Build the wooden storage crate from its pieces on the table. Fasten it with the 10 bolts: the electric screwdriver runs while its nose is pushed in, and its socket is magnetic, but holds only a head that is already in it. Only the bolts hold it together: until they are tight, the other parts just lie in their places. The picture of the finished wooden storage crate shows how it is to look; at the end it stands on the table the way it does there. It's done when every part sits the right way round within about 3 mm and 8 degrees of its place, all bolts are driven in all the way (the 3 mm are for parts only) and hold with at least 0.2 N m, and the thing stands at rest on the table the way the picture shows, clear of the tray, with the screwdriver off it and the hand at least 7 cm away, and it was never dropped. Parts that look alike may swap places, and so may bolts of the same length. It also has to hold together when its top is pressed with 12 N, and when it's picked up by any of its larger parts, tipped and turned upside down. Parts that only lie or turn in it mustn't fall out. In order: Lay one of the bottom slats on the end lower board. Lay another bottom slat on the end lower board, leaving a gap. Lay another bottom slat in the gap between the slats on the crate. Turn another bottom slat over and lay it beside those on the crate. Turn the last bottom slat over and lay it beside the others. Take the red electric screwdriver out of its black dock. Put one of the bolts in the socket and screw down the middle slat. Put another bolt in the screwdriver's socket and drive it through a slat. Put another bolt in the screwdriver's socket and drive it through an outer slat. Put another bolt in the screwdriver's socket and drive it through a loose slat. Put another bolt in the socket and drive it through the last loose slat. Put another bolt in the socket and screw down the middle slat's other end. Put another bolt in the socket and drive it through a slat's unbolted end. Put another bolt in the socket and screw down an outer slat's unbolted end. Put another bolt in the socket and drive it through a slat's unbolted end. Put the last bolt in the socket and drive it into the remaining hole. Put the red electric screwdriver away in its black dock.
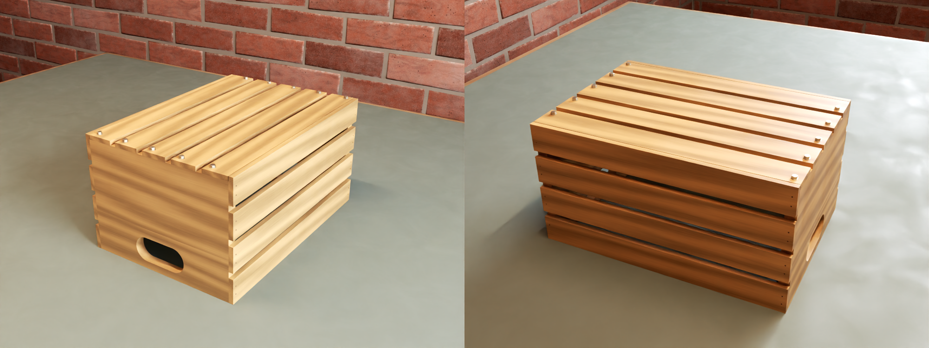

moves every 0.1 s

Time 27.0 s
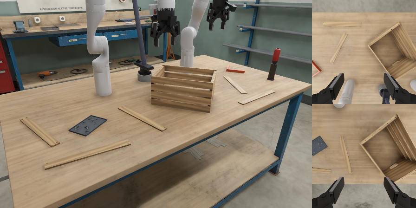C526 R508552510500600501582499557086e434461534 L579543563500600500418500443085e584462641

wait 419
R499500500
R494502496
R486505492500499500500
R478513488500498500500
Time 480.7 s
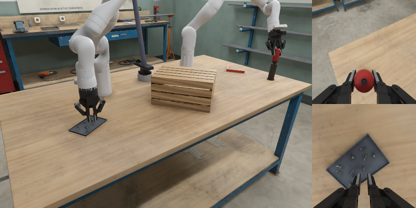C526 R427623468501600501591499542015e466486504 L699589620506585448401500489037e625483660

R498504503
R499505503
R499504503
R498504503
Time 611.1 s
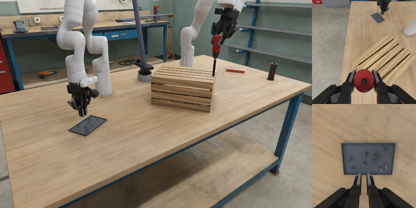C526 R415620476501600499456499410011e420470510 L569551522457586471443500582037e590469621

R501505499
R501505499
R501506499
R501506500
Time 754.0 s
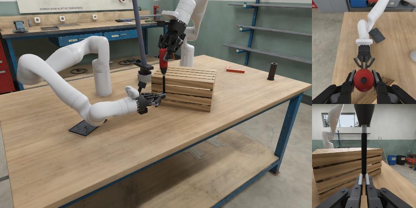C526 R504606491583499556556500417018e374568467 L505561492458586471443500582037e564481589

hold
hold
hold
hold
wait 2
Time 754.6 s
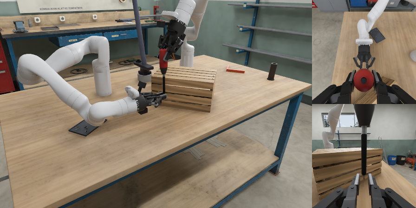C526 R504606491583499556556500417019e374568467 L505561491458586471443500582037e563481589

hold
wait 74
R498500499 L501497500
R492500494 L501491500e504500500
R484499489497500500500 L504484500
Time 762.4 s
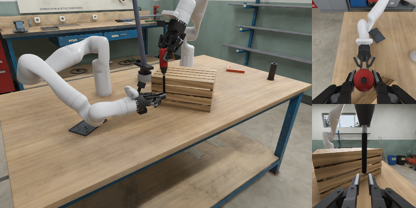C526 R503606491583499556556500417019e373567467 L505560491458586471443500582037e564481589

R476496486490500502500e487472506 L513478504499500501500
R471495486482499504500 L524476508498500503500
R469496487477498505500 L537475509497500504500
R469499489474497505500 L546479509498500504500
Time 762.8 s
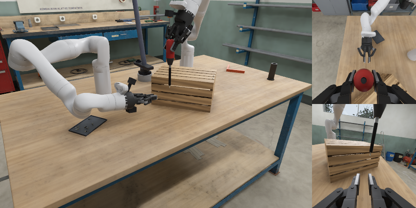C526 R491605485582516555557484420019e366552471 L514550494455584468443501582037e571477595

R468500488473496506500 L551481508498500504500
R466501488473495507492 L553484508498501504500
R467502489474493507500 L554487508497501504500
R468503489475491508500 L554489509498500504500
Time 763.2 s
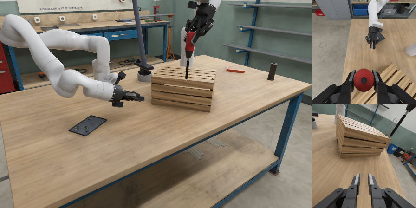C526 R479605481577541550564463432019e361531480 L533544497451580466443500582037e583475603

R467504489475490508500 L550490509498500503500
R465505489476489509500 L545493509498500503500
R464506489477489510500 L542496510498500503500e525504513
R466505489478487510500 L538499510498500503500
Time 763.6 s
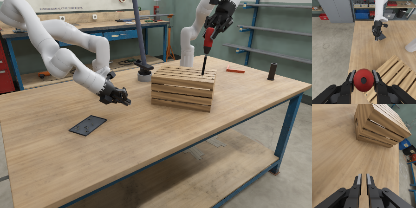C526 R463607476561569539579451463011e361514489 L556541501447576463443500582037e593475609

R465506489478486511500 L532502509498500503500
R466506489479485511500 L525504509
R466507490481485512500 L518506509500500501500
R466508490482484513500e518468515 L511506508
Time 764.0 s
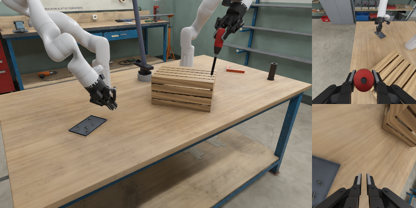C526 R450610472545585528589456491011e364501496 L567542504444574462443500582037e600476613

R467509491482483514500 L505505505
R469509492484483515500 L502503502
R471510493485483516500
R475511493487483515500
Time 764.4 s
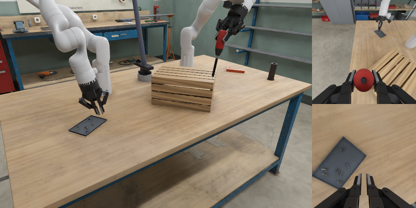C526 R436614469521597513594477523011e373489501 L569544506444574462443500582037e601476614

R479512495490486513500
R484512496493489511500
R491512498495494507500
R496509499498497503500 L500499500499500501500
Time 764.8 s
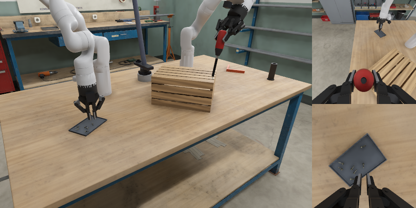C526 R427619467502600502590497543011e381486500 L569544506445574462443500582037e600476614

R498505501
hold
hold
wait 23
L501501500
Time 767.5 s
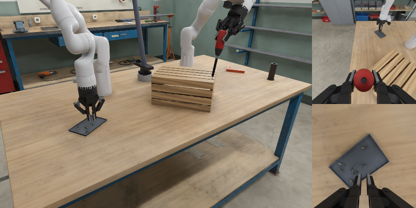C526 R427621467501600502590499544011e382486499 L569544506444573461443500582037e601476614

L502504502
L502507503
L502507502500500500500
L500505501
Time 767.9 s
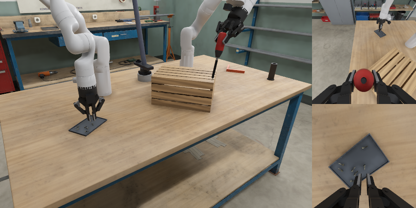C526 R427621467501600502590499544011e382486499 L569546507444573461443500582037e602476615

L500503500
L500502500
L500501500
L498501500501500499500
